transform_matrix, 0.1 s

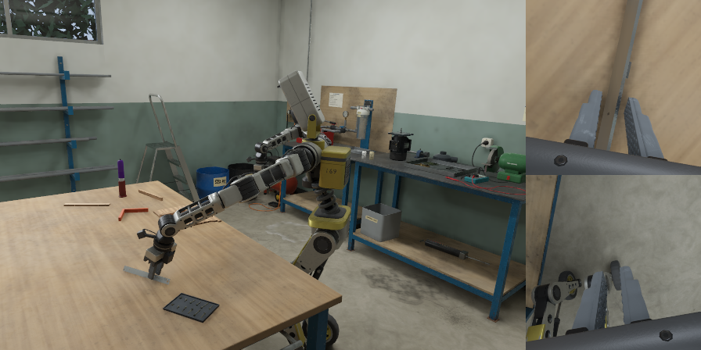R 388 -251 130, 0 0 -100, 0 -100 0, 16. L 434 667 26, 34 -3 -94, -7 -100 0, 26. Base. Camera -342 1655 708, 34 -91 -25, -93 -36 3
right matrix: 1.000 0.002 -0.002 0.388 0.002 -1.000 0.005 -0.251 -0.002 -0.005 -1.000 0.130; gripper: 0.016
left matrix: 0.938 -0.071 0.338 0.434 -0.066 -0.997 -0.026 0.667 0.339 0.002 -0.941 0.026; gripper: 0.026
base: 0.000 0.000 0.000

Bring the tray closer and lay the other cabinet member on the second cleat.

left matrix: 0.938 -0.071 0.338 0.434 -0.067 -0.997 -0.023 0.667 0.339 -0.001 -0.941 0.016
